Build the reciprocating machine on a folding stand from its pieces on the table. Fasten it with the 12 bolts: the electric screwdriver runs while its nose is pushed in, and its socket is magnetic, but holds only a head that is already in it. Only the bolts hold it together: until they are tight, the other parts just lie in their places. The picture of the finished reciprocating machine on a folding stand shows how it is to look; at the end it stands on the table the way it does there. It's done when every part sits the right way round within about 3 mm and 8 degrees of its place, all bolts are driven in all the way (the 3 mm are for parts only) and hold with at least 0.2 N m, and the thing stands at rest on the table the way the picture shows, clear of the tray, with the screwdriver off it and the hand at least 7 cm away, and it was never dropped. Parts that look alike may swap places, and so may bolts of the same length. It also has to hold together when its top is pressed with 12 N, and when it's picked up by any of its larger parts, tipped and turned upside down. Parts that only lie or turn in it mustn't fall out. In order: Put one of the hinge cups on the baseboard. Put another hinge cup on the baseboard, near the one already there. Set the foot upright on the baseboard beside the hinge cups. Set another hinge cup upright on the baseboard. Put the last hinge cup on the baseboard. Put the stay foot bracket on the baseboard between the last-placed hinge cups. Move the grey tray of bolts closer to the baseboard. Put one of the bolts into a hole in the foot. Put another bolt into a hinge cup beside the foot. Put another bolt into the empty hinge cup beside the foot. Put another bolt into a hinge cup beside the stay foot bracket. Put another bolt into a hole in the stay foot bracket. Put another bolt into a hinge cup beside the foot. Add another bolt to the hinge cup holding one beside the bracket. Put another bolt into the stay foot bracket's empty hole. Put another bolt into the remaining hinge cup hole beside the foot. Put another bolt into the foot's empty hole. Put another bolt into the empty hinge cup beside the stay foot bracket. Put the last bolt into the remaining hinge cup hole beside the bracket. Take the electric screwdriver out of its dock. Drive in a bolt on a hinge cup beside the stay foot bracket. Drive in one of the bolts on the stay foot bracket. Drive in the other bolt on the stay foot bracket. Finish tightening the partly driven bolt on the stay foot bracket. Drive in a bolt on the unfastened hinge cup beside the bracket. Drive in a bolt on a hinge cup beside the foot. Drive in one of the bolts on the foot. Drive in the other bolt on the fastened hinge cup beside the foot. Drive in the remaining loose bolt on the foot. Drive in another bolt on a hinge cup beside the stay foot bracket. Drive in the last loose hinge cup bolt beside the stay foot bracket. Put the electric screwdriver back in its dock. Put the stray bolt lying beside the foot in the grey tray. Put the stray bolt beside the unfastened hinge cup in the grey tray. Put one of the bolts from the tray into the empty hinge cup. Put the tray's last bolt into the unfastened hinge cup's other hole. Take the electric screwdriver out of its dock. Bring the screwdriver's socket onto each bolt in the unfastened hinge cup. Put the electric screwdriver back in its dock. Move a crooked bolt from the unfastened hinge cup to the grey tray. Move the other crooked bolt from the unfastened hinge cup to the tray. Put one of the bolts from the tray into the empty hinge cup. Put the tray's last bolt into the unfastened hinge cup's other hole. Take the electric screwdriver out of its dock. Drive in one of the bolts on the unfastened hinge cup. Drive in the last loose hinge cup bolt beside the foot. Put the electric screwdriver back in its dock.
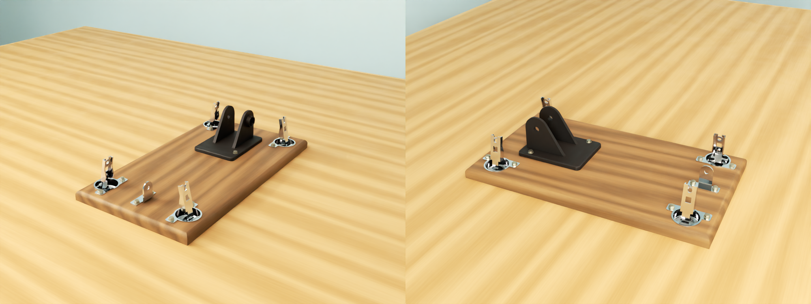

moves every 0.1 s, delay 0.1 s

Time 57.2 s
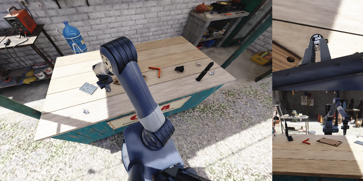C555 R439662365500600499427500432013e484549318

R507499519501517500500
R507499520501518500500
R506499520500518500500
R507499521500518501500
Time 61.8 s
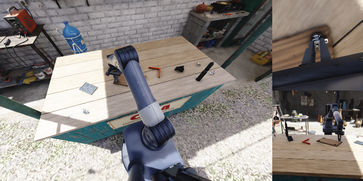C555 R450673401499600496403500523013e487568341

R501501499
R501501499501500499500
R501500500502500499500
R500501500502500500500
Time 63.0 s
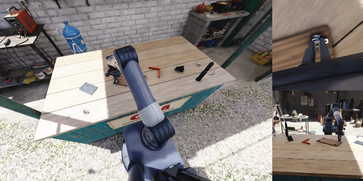C555 R449674401500600499403500523013e486568340

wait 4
R501500500
R501501500
R501503500
R501504500501500500500
R501505500
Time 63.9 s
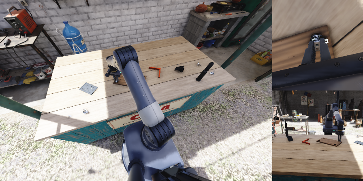C555 R449674401500600500403500523013e486568340

R501506500
R501507500501500500500
R501508500
R501509500
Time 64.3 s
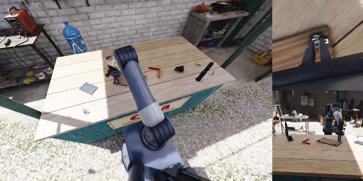C555 R449674401500600501403500523013e486567340

hold
R501509500
hold
hold
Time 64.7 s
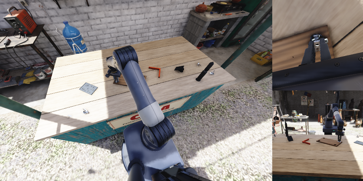C555 R449675401500600501403500523014e485568341

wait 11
R500502499
R500501500500500500514
R500500500500500500507
hold
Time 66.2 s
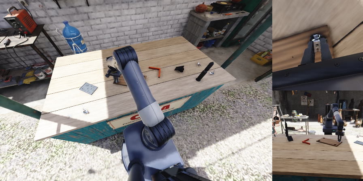C555 R449676402500600501403500523020e485568341

hold
hold
R501500497
R500500495499500500500
R500500494
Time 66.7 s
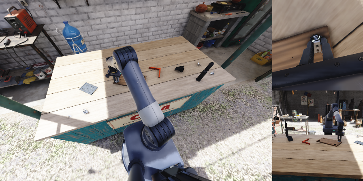C555 R449676401500600501403500523020e485568340

R500501494499500501500
hold
R501501499
R501502499
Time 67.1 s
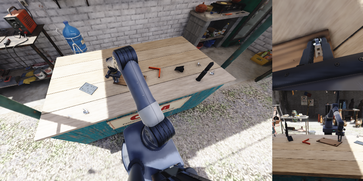C555 R449676399500600500403500523020e485568340

R501502499
R501504499
R501505499
R501507499
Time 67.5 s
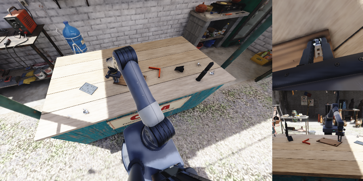C555 R449677399500600500403500523020e485568340

R501509499
R501510499
R501512499
R501513499
R501513499
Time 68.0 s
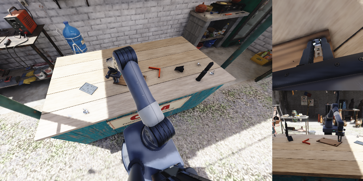C555 R449677400500600500403500523020e485569341

R501513499
R501514499
R501515499
R500500500
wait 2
